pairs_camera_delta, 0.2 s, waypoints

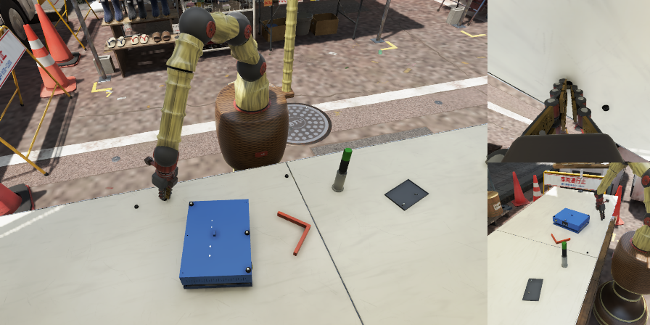R -324 133 1211, -24 57 78, -51 61 -60, 6. Base. Camera 961, -4 -71 -70

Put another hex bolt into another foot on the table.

position x=+1 y=+1 z=+1 rotation rx=-1.0 ry=+1.4 rz=-1.4
